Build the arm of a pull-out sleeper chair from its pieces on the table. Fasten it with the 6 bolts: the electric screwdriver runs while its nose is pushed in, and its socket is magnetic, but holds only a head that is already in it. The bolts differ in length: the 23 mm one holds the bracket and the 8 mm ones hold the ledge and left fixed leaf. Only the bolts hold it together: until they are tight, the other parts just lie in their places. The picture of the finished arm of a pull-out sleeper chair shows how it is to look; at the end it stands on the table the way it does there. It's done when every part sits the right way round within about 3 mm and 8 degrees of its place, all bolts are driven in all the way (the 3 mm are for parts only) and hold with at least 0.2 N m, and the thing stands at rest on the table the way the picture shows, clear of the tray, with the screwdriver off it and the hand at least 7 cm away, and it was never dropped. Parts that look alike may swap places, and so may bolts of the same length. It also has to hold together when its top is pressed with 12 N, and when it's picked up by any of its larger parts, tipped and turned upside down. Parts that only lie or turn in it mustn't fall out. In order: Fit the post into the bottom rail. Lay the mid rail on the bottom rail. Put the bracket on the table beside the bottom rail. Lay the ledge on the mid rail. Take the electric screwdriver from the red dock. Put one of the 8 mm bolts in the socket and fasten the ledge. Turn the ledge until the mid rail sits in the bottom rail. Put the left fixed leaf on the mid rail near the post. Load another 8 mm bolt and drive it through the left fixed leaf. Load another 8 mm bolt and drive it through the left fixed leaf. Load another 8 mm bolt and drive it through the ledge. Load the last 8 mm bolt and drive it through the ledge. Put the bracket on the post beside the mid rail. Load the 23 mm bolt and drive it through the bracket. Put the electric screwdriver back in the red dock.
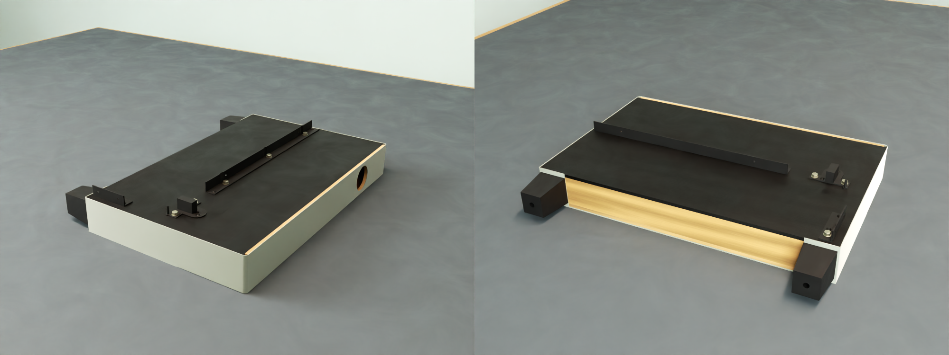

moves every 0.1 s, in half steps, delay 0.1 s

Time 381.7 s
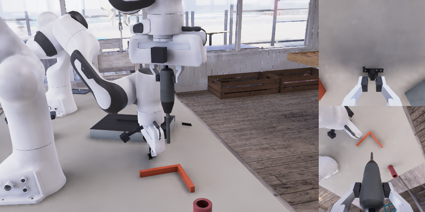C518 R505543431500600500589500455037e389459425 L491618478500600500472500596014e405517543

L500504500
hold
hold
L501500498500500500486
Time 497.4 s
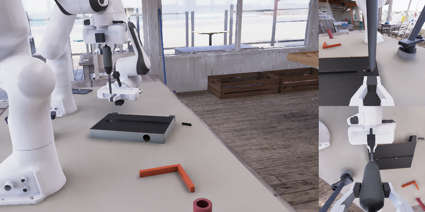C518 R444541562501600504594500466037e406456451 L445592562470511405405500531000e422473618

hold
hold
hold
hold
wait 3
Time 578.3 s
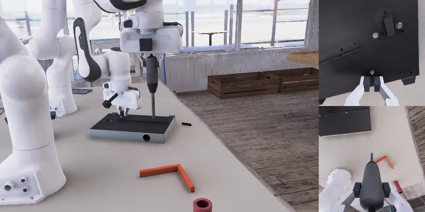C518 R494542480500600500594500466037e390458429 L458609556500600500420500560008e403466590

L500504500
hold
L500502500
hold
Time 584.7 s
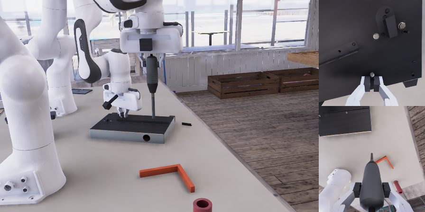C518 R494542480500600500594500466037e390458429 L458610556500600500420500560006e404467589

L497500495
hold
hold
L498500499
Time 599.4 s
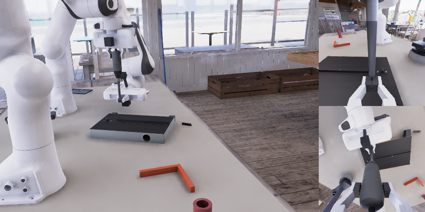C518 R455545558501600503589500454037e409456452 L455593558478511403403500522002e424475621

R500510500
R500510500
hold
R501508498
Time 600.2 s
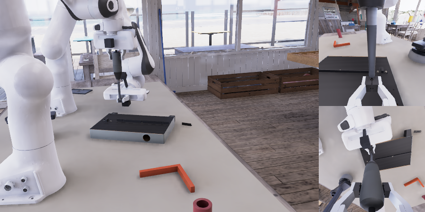C518 R455547558501600502589500454037e409456452 L455593558478511403403500522002e424475621

R500498500500482500500
R500498500500484500500
R500500500500490500500
hold
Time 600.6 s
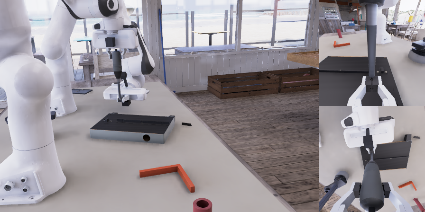C518 R455546558501600502594500465037e409456452 L455592558478511403403500522002e424475621

hold
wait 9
L500500500500500500514
L500500500500500500513
hold
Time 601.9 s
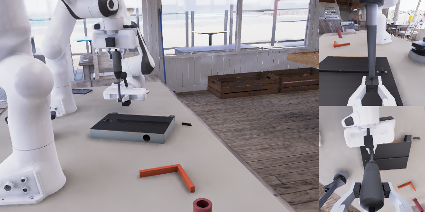C518 R455546558501600502594500466037e409456452 L455592558478511403403500522008e424475621

R500496500
hold
hold
hold
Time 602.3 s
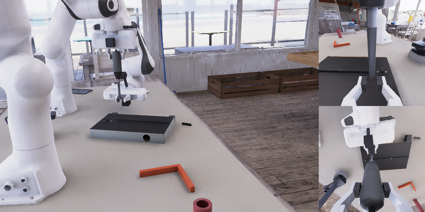C518 R455546558501600502594500466037e409456452 L455592558478511403403500522015e424475621

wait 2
R500496500
R500494500
R500492500
R500492500
R500490500
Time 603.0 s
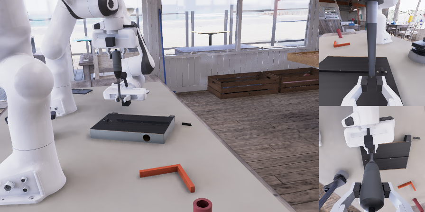C518 R455545558501600502594500466037e409456452 L455592558478511403403500522015e424475621

R500488500
R500486500
R500484500
R500484500
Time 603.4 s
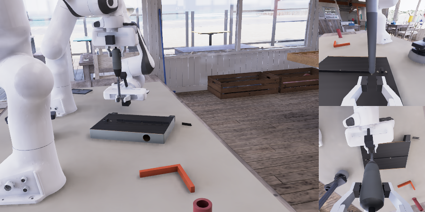C518 R455544558501600502594500466037e409456452 L455592558478511403403500522015e424475621

R500486500
hold
hold
hold
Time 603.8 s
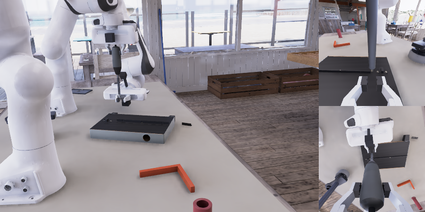C518 R455541558501600502594500466037e408456451 L455592558478511403403500522015e424475621

hold
hold
R500496500
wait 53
R499498498 L499500504
R497496489 L501500511
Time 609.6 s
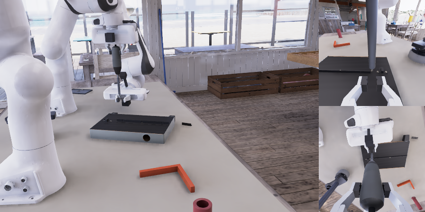C518 R455541558501600502594500466037e408456451 L455592558478511403403500522015e424475621

R496498476 L505504514504498499497
R496502462 L505510512516498496507
R501520451 L502518494531496494506
R511542445 L497526472548494492506
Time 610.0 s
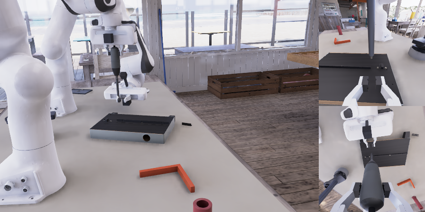C518 R454542552501600503594500466037e404456448 L455594560479518404402500521012e422474621

R519560443 L494532459555492490500
R521564446 L494534459553492489497
R518558457 L496534470539494492500
R511548474 L496534482524498496500
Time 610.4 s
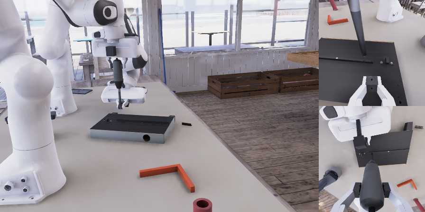C518 R457553542500600503594501466037e402456445 L455600553485548413401499516000e414468611

R505534489 L500530494511500497500
R501520498 L499520496
R500508500 L499512498
hold
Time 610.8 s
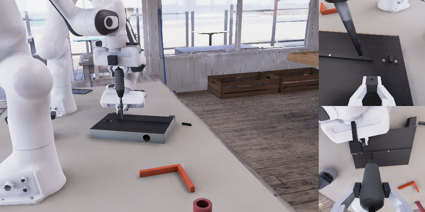C518 R459561538501600502594500466037e404456446 L454606551487557419401500516000e416469608

hold
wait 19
R498500499 L500502500
R498504499 L500506500
R500506500 L498508499
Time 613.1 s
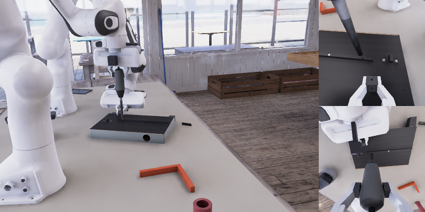C518 R459562538501600502594500466037e404456446 L454606551487557419401500516000e416470608

R500506500 L498508499
R500504500 L500506500
R500504500 L500504500
R500502500 L500504500
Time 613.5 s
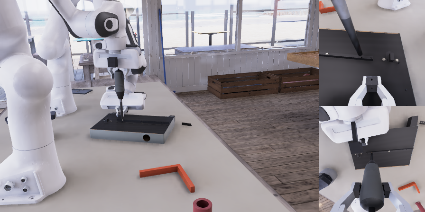C518 R459563538501600502594500466037e405456447 L454608551487557419401500516000e418471608

L500504500
L500504500
hold
L500504500
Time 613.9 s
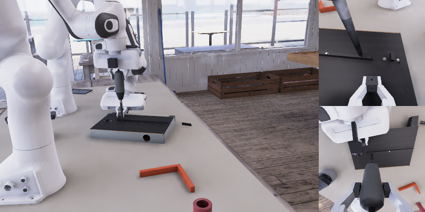C518 R459564538501600502594500466037e405456447 L454609551487557419401500516000e419471608

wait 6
R500500500
R499502502
R500502500
R500502500
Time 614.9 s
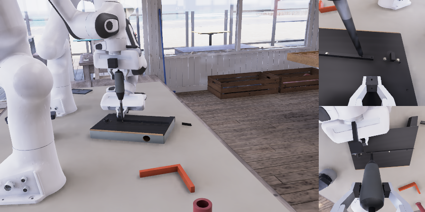C518 R459564538501600502594500466037e405456447 L454609551487557419401500516000e419471608

R500502500
R500502500
R500500500
R500500500
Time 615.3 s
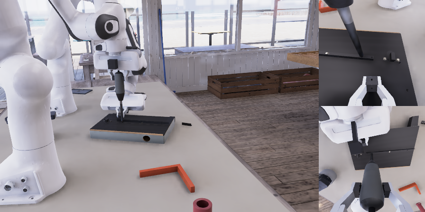C518 R459565538501600502594500466037e406456448 L454609551487557419401500516000e419471608

R500502500
R500502500
R500502500
hold
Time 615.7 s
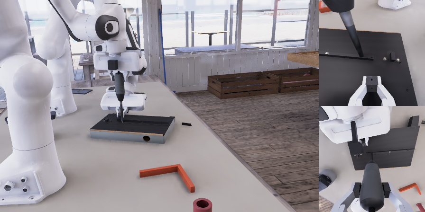C518 R459565538501600502594500466037e406456448 L454609551487557419401500516000e419471608

R500500500
R500500500
R500502500
R500502500
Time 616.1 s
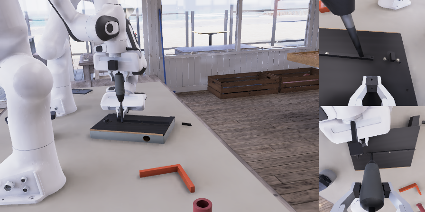C518 R459566538501600503594500466037e406456448 L454609551487557419401500516000e419471608

R500498500 L500500500
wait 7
R500502500 L500502500
R500504500 L500504500
R500508500
R500510500
R499510498
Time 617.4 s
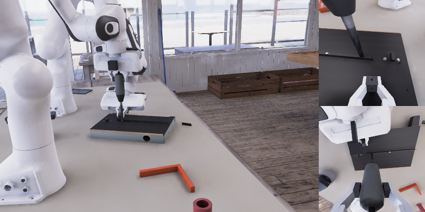C518 R459566538501600502594500466037e407456448 L455609551487557419401500516000e419471608

hold
hold
R500508500
hold
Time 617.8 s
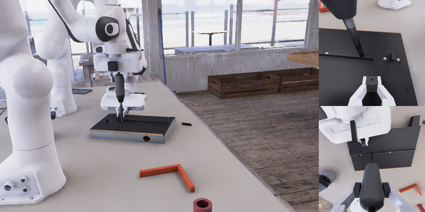C518 R459567538501600503594500466037e407456449 L455609551487557419401500516000e419471608

hold
hold
hold
hold
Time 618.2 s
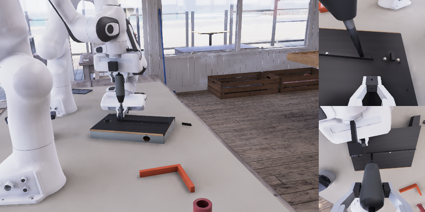C518 R459567538500600502594500466037e407456449 L455609551487557419401500516000e419471608

hold
hold
R501508498
hold
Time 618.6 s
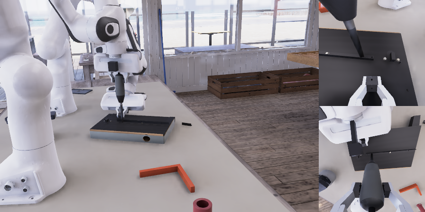C518 R459567538500600502594500466037e407456449 L455609551487557419401500516000e419471608

hold
hold
hold
hold
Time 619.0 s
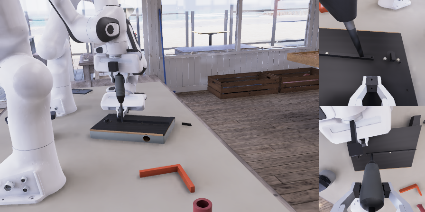C518 R459567538500600502594501466037e407456449 L455609551487557419401500516000e419471608

hold
hold
hold
R500508500
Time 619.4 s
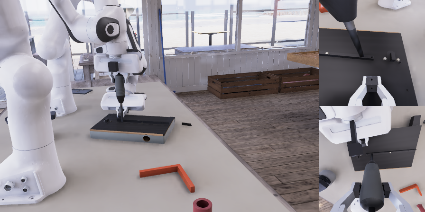C518 R459567538500600502594501466037e407456449 L455609551487557419401500516000e419471608

hold
hold
hold
R499508498
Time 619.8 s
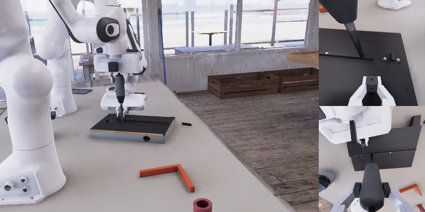C518 R459568539500600502594501466037e408456449 L455609551487557419401500516000e419471608

hold
hold
R501506498
hold
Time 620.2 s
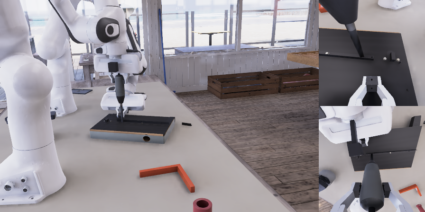C518 R459568538500600502594500466037e408456449 L455609551487557419401500516000e419471608

hold
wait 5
R501504498
R501502498
R499494498
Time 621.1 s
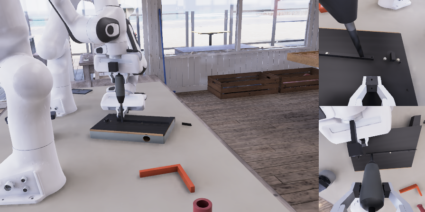C518 R459567538500600503594501466037e407456449 L455609551487557419401500516000e419471608

R498486499
R498474499
R500456500500500500500
R502452501
